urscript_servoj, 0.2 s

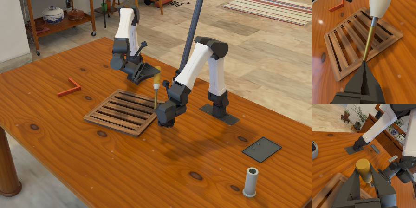R joints 39 12 106 35 24 71, 227 56 200, -43 82 -36, 47 55 69, 31. L joints 1 10 125 43 43 59, 323 146 74, 2 -74 -68, -84 36 -41, 1. Camera 1321 1198 1026, -58 -61 -54, -72 69 -2
servoj([0.6792, 0.2100, 1.8545, 0.6141, 0.4179, 1.2421]) # right
rq_move(149) # right
servoj([0.0140, 0.1718, 2.1757, 0.7560, 0.7455, 1.0345]) # left
rq_move(250) # left

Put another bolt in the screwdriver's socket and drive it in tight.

servoj([0.6795, 0.2140, 1.8462, 0.6251, 0.4189, 1.2412]) # right
rq_move(183) # right
servoj([0.0141, 0.1719, 2.1773, 0.7544, 0.7455, 1.0376]) # left
rq_move(255) # left
